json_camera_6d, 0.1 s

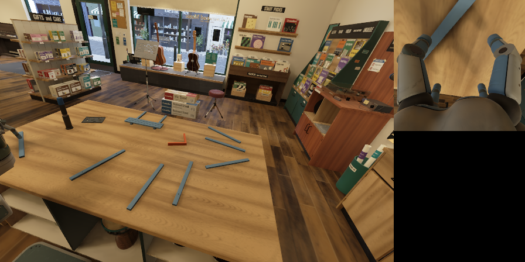R -1133 58 933, -11 85 51, -72 29 -63, 156, tips 0 -87 158, 88 0 158, 0 88 158, -88 0 158. Base. Camera 695, 10 -85 -51
{"arm": {"position": [-1.133, 0.058, 0.933], "rotation": [0.684, 0.438, -0.584, -0.722, 0.289, -0.629], "gripper": 0.156, "thumb": [0.000, -0.087, 0.158], "index": [0.088, 0.000, 0.158], "middle": [0.000, 0.088, 0.158], "ring": [-0.088, 0.000, 0.158]}, "base": [0.000, 0.000, 0.000]}

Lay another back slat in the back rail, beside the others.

{"arm": {"position": [-1.127, 0.050, 0.934], "rotation": [0.762, 0.396, -0.513, -0.640, 0.340, -0.689], "gripper": 0.138, "thumb": [0.000, -0.077, 0.157], "index": [0.078, 0.000, 0.157], "middle": [0.000, 0.078, 0.157], "ring": [-0.077, 0.000, 0.157]}, "base": [0.000, 0.000, 0.000]}
